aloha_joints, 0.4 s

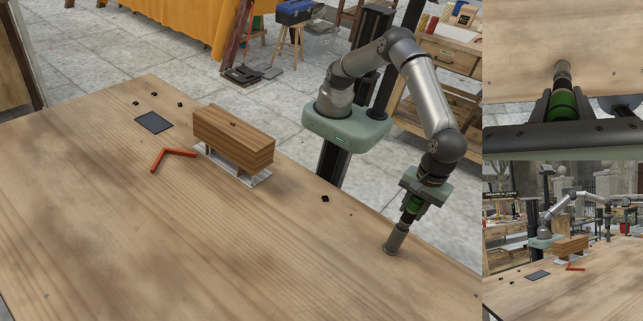R joints -52 46 -3 65 2 69 49, 449 503 931, 0 0 -100, 1 -100 0, 33. Torso joints 457. Base. Camera 1250 598 1620, -57 -51 -65, -70 71 6
[-0.916, 0.795, -0.051, 1.140, 0.040, 1.208, 0.851, 0.30, 0.457, 0.000, 0.000, 0.000]

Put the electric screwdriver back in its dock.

[-0.917, 0.803, -0.051, 1.150, 0.040, 1.188, 0.852, 0.00, 0.457, 0.000, 0.000, 0.000]
